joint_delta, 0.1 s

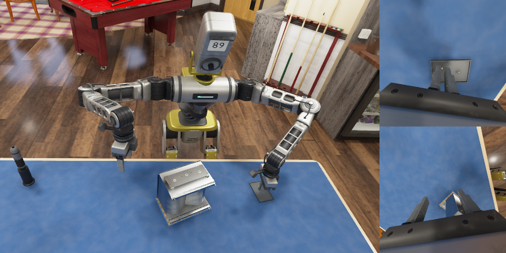R joints 105 70 -87 104 -81 105 -38, 404 -352 1023, 1 0 -100, -95 30 0, 72. L joints 99 52 -122 106 -91 64 135, 421 253 808, 0 0 -100, -99 12 0, 10. Torso joints 366. Base. Camera 1084 -290 1759, -75 18 -63, 15 98 11

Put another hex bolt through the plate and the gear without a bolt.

R500500500500500500500499 L498502499499499498495501 B500500500
